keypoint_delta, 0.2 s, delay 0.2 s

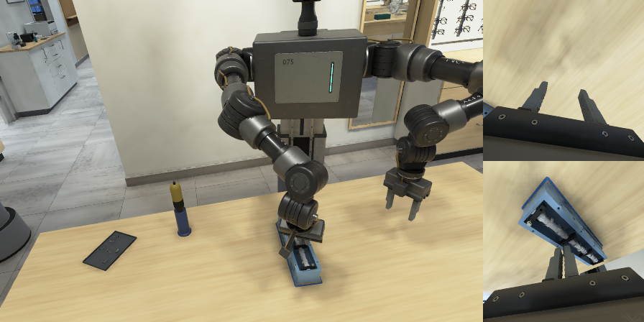R 136 653 651, 17 89 42, -93 1 37, 6. L 434 629 727, 0 100 0, 60 0 -80, 60. Base. Camera 744, -3 51 86, 100 7 0

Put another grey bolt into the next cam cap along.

R499508502498500500509501496 L500500500
